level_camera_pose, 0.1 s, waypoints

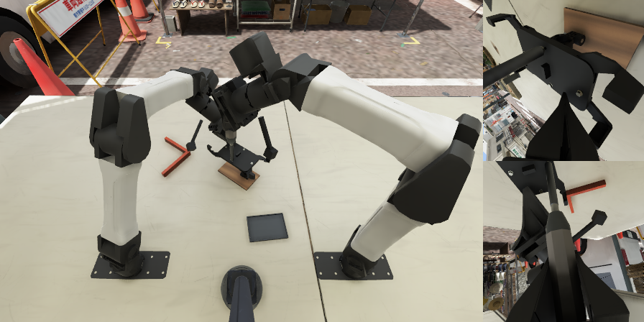R -30 387 427, -58 65 49, -65 -1 -76, 30. L -29 523 486, 73 67 -13, -46 63 63, 0. Camera 639, 0 78 62, 100 0 0
R493597357442565549435499424030 L493631372573567487454563563000

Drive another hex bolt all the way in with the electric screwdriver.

R492597357442565549435499424020 L493631372573567487455562564000
